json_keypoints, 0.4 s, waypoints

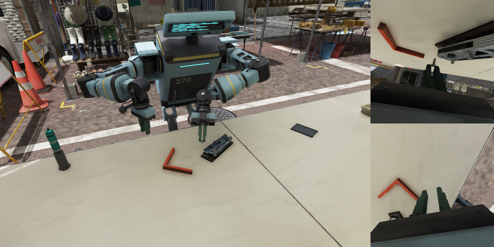R 446 -347 892, -1 -1 -100, -87 -50 1, 24. L 541 -108 846, 71 -35 -61, 43 90 -1, 8. Base. Camera 1265 -419 1413, -81 26 -52, 32 95 -3
{"right": {"points": [447.0, -346.4, 1012.2, 465.5, -336.3, 892.1, 427.3, -358.1, 892.4]}, "left": {"points": [454.9, -66.1, 919.1, 546.5, -95.2, 845.9, 534.7, -120.1, 846.2]}, "base": [0.0, 0.0, 0.000]}

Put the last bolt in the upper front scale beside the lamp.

{"right": {"points": [445.9, -347.5, 1012.7, 465.6, -336.4, 892.8, 427.6, -358.4, 892.6]}, "left": {"points": [464.5, -63.5, 920.2, 553.6, -95.6, 845.9, 545.0, -113.7, 846.1]}, "base": [0.0, 0.2, 0.000]}
